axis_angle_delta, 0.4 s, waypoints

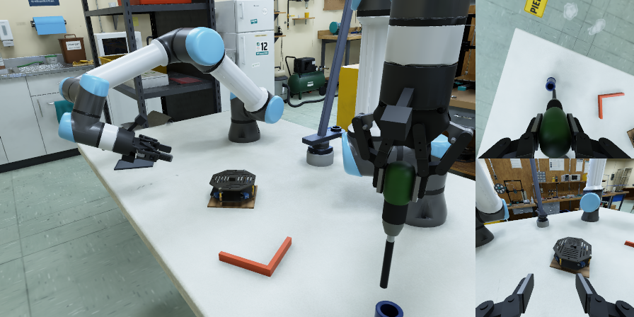R 567 -102 913, -86 30 -41, 35 94 -5, 61. L 522 630 1087, 0 -2 -100, 36 -93 2, 36. Camera 917 860 1295, -50 -78 -38, -83 55 -5

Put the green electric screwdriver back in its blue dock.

right position: 0.0 0.0 0.0; rotation: -0.81 -0.52 0.28 0.2
left position: 0.2 1.3 -6.3; rotation: 1.00 -0.08 0.01 0.6; gripper: 2.6
